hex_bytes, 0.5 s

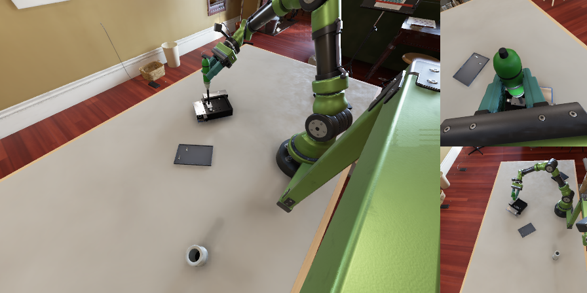R -53 339 620, -71 55 -44, -53 0 85, 31. Camera 537, 0 81 59, 100 0 0

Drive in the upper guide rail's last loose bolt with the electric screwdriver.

800800800800800800FFF
